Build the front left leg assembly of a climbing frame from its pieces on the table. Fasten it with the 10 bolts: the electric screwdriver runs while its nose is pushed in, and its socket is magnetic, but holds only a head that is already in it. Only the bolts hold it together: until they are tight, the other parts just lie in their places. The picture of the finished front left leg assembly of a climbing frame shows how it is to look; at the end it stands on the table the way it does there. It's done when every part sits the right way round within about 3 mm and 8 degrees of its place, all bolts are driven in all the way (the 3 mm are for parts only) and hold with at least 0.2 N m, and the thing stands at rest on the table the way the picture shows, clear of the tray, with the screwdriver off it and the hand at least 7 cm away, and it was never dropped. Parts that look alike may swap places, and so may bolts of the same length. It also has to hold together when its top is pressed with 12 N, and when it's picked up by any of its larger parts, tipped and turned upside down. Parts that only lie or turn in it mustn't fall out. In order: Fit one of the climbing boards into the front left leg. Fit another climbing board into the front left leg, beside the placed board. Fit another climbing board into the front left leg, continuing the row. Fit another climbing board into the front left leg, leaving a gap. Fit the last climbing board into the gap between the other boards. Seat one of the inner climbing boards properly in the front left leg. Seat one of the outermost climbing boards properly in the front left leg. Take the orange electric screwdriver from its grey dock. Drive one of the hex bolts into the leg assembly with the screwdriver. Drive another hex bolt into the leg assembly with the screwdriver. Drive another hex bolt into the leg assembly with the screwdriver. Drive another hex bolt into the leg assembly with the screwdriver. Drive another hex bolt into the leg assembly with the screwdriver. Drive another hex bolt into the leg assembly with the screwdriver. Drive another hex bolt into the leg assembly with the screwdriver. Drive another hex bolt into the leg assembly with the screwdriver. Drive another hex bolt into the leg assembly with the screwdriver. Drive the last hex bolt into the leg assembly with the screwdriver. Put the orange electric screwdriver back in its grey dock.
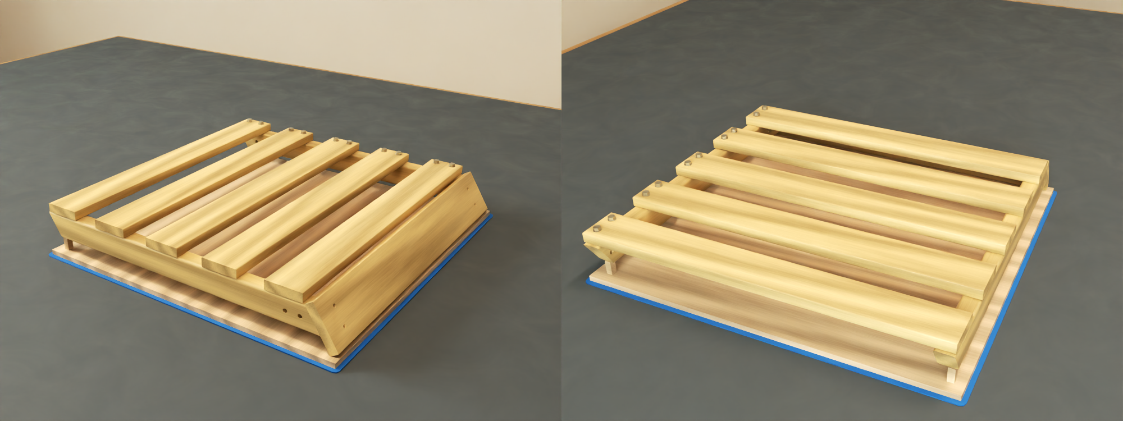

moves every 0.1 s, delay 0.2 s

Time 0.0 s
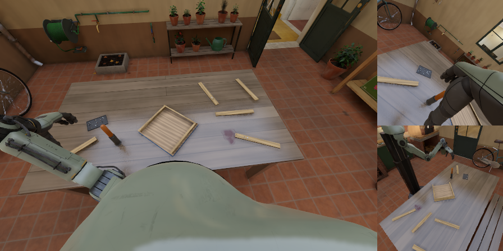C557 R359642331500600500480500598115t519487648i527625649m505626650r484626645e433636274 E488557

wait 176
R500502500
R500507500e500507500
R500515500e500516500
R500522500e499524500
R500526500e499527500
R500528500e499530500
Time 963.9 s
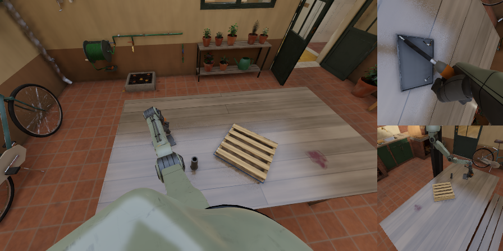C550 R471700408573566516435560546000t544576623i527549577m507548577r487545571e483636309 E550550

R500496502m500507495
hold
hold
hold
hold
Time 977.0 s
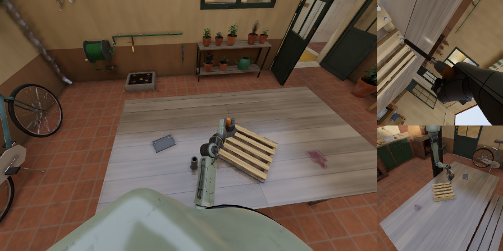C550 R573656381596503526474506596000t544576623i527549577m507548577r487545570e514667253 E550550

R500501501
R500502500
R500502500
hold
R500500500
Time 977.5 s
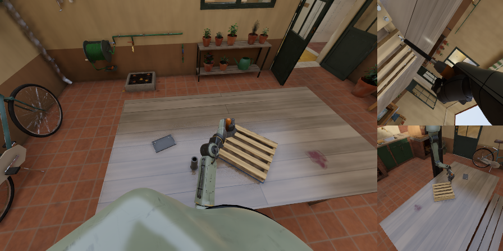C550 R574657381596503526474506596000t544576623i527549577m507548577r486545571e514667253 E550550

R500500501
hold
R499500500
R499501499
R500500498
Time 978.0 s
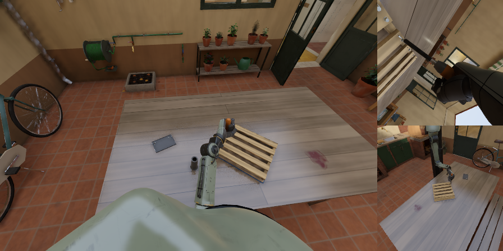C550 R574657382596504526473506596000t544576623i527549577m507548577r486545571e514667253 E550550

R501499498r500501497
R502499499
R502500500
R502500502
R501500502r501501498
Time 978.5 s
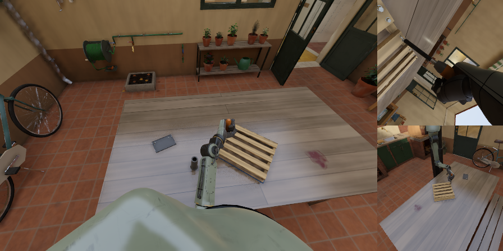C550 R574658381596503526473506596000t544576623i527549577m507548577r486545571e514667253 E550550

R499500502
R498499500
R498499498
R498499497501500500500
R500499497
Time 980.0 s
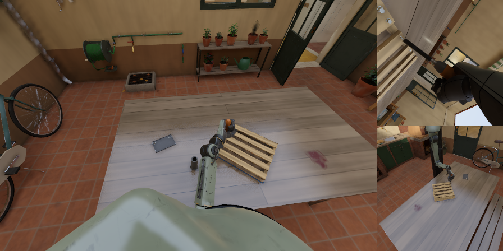C550 R574658381596503526473505596000t544576623i527549577m507548577r486545570e514667252 E550550

hold
hold
hold
Rr501502498
hold
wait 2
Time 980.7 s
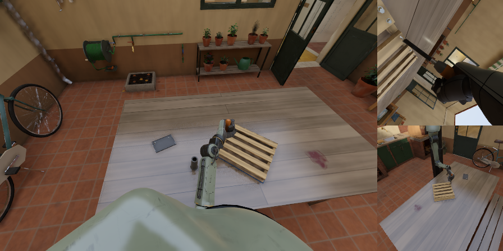C550 R574658381596503526473505596000t544576623i527549577m507548577r487545571e514667252 E550550

hold
hold
Rr499501498
hold
hold
hold
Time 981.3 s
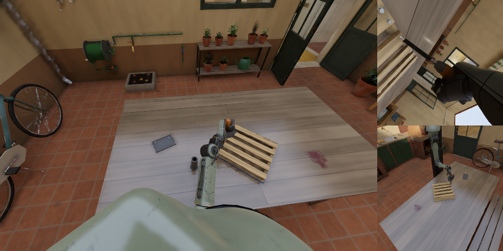C550 R574658381596503526473505596000t544576623i527549577m507548577r487545571e514667252 E550550

hold
hold
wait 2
R500501500
R500502500i500508494
R500503500
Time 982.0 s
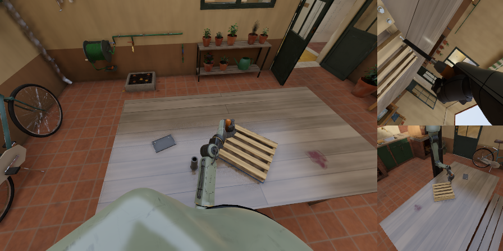C550 R574658381596503526473505596000t544576623i527549577m507548577r486545571e514667252 E550550

R500503500
hold
R499500499
R500500499m501508496
Ri501507493
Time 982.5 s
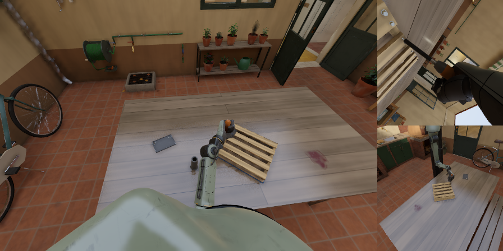C550 R574660381596503526473505596000t544576623i527549577m507548577r486545571e514667252 E550550

R501500500r501501497
R501500501
hold
R500500501m499507496
R500500500
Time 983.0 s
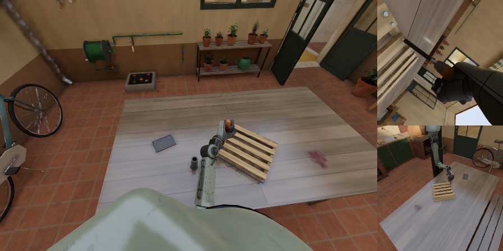C550 R574660382596503526473505596000t544576623i527549577m508548577r487545571e514667252 E550550

R500501499
R501501499r499501498
R501501500
R501502501
R501503500
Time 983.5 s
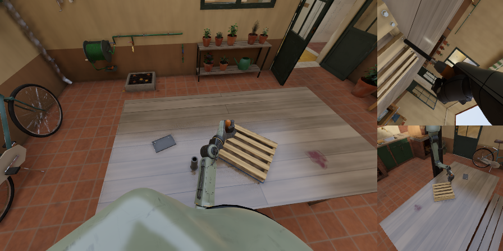C550 R574660382596504527473505596000t544576623i527549577m507548577r486545571e514667253 E550550

R501504500
R501505500
hold
hold
Ri501507494
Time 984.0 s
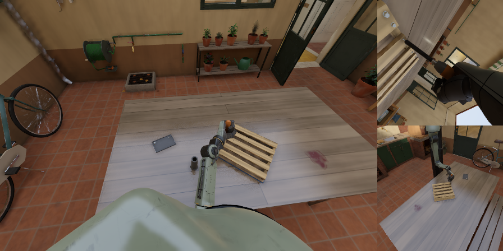C550 R574661382596505527473505596000t544576623i527549577m507548577r486545571e514667253 E550550

R501504500r501501497
hold
Rm501508497
hold
hold
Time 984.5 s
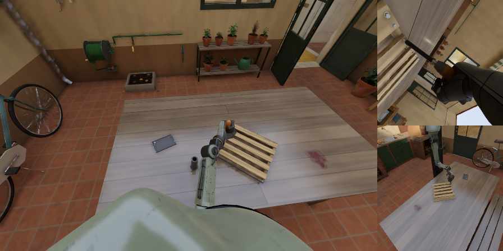C550 R574661382596505527473505596000t544576623i527549577m507548577r487545571e514667253 E550550

hold
R500503501m500507496
hold
R500504500r499501498
hold
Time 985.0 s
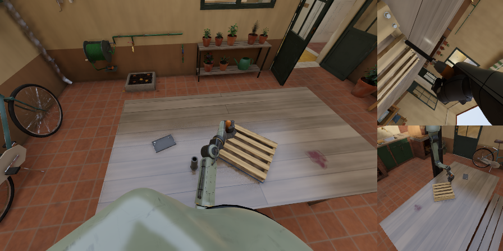C550 R574661382596505527473505596000t544576623i527549577m507548577r487545571e514667253 E550550

R501503500
hold
hold
R500503500m499507496
hold
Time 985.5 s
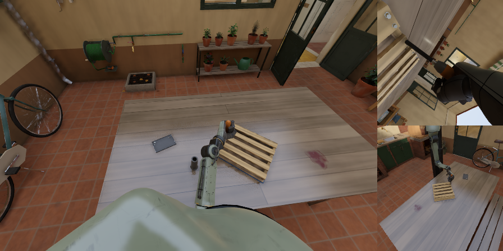C550 R574661382596505527473505596000t544576623i527549577m507548577r486545571e514667253 E550550

hold
Rr501501497
hold
hold
R501504500
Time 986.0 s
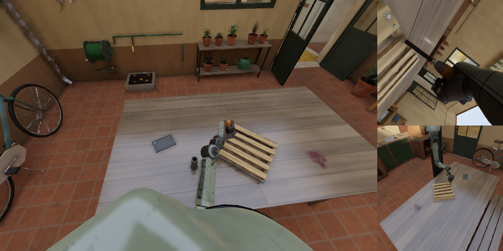C550 R574661382596505527473505596000t544576623i527549577m506548577r487545571e514667253 E550550

Rm501507496
hold
hold
hold
hold
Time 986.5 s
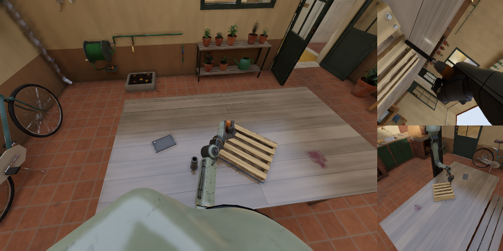C550 R574662382596505527473505596000t544576623i527549577m507548577r487545571e514667253 E550550

R500504500
Rr499500497
hold
hold
hold
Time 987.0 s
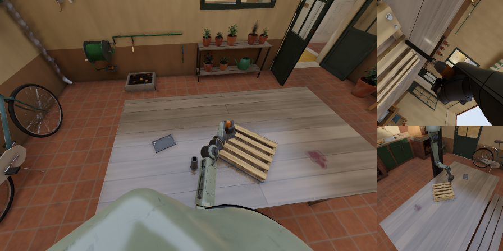C550 R574662382596505527473505596000t544576623i527549577m507548577r486545570e514667253 E550550

Rr500501498
Rm499507496
R500504500
hold
Rr501501498
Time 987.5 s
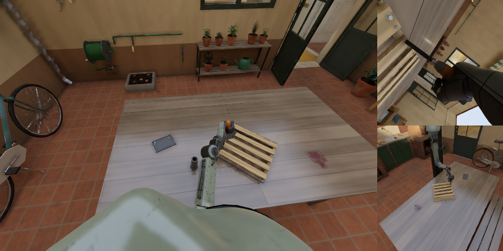C550 R574662382596505527473505596000t544576623i527549577m507548577r486545571e514667253 E550550

hold
hold
R501504500
Ri502507493m501507496
hold
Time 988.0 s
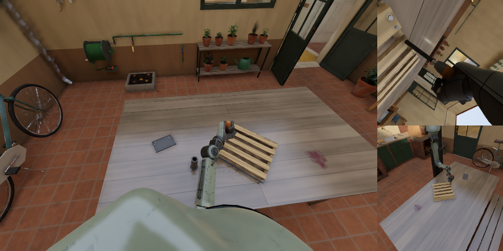C550 R574662382596505527473505596000t544576623i527549577m506548577r487545571e514667253 E550550

R501504500
hold
hold
R500504499i500508494m500507497r499501497
hold
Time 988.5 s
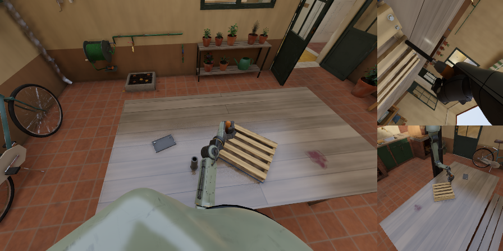C550 R574662382596505527473505596000t544576623i528549577m507548577r487545571e514667253 E550550

hold
Ri501507493
hold
hold
hold
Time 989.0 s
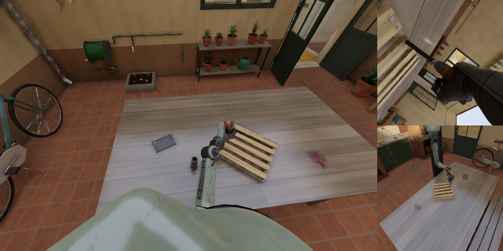C550 R574663382596505527473505596000t544576623i527549577m507548577r486545571e514667252 E550550

Rm499507496
hold
Rr501501497
Rm500507496
hold
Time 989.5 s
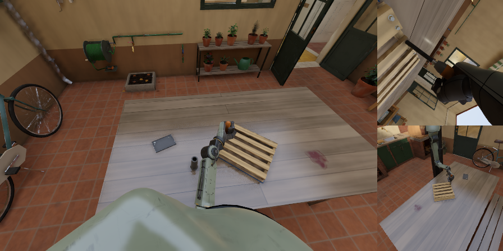C550 R574663382596505527473505596000t544576623i527549577m507548577r486545571e514667252 E550550

hold
Rr500501498
hold
hold
hold
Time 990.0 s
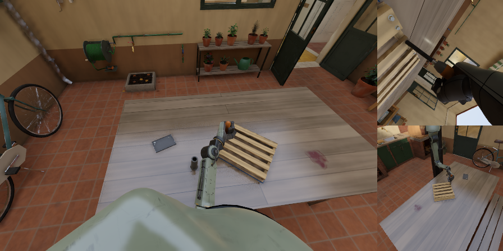C550 R574663382596505527473505596000t544576623i527549577m507548577r487545571e514667252 E550550

hold
hold
R500503500i500507493m501507496r499501498
R500502500
R499500500
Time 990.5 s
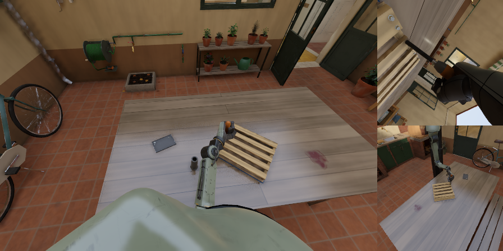C550 R574662382596505527473505596000t544576623i527549577m507548577r487545571e514667252 E550550

R498498500
R498496500
R499493500
R499490500i501507493
R499487500r500501497
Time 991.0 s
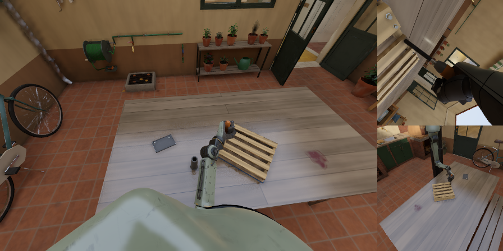C550 R574661381596504527473506596000t544576623i527549577m508548577r486545571e514667252 E550550

R500492500m499507496
hold
Rr501502498
hold
hold
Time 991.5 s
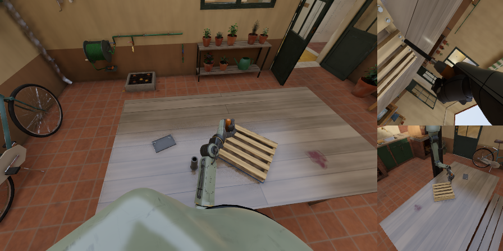C550 R573658381596503526473505596000t544576623i527549577m507548577r487545570e514667252 E550550

hold
hold
hold
Rr499501498
hold
hold
hold
Rm500507496
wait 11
Rr501502497
hold
hold
Rm501507496
hold
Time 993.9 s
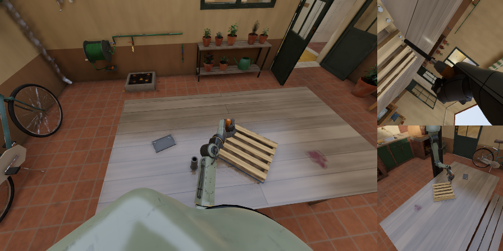C550 R574658381596503526473505596000t544576623i527549577m507548577r487545571e514667253 E550550

Rr499502498
Rm500507496
hold
hold
hold
Rm499507496
hold
hold
Rr500501497
hold
hold
hold
hold
hold
Rm500507496
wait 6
R499498500r500501498
R497496500
R491494501
R483493502500499501500
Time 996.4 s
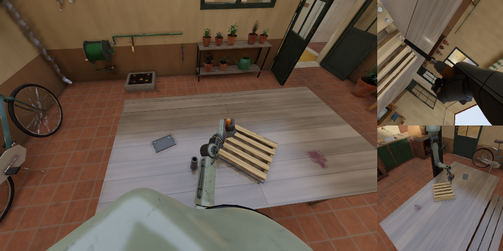C550 R573657381596503526473505596000t544576623i527549577m507548577r487545571e514667253 E550550

R472493503500498501500r500502498
R462496503500498501500
R455497504500497501500
R452499505500497501500
R452501505500497501500
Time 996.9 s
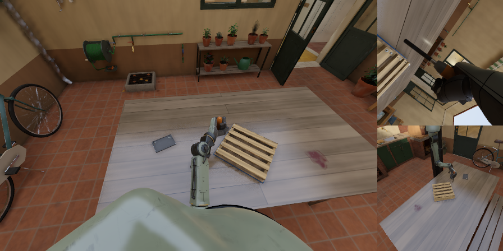C550 R559655383596503529471505595000t544576623i527549577m507548577r487545571e512667253 E550550

R452502505500497501500
R452502505500497501500
R453503505499497501500
R452503506499497501500
R451504506500496501500
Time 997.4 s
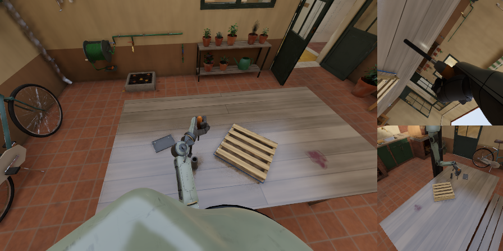C550 R529656386593504535464505593000t544576623i527549577m507548577r487545571e508667255 E550550

R451504505500496502500
R452504504500497502500
R453504505500497501500
R453505507500497501500
R453506508500497501500
